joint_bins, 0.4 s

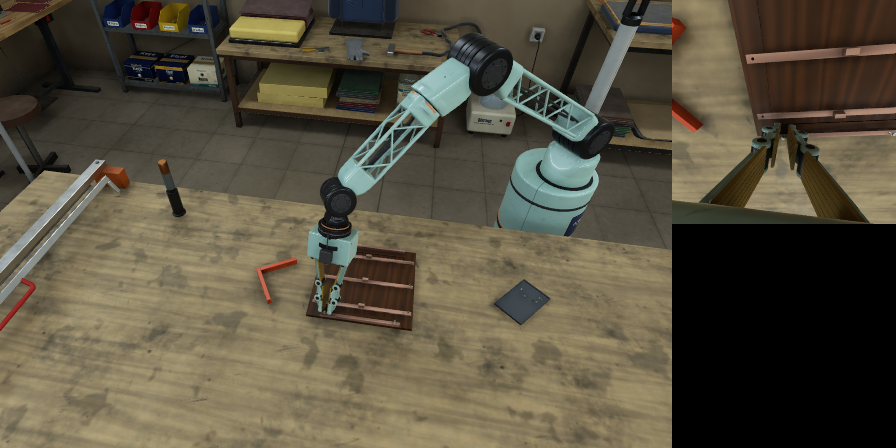R joints 108 53 78 23 38 -59, -210 -985 41, 16 -30 -94, 91 41 2, 15. Torso joints 10. Base. Camera 350 -1506 1120, -50 50 -70, 71 70 0

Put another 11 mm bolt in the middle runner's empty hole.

121 118 128 101 150 145 21 128 128 128 128
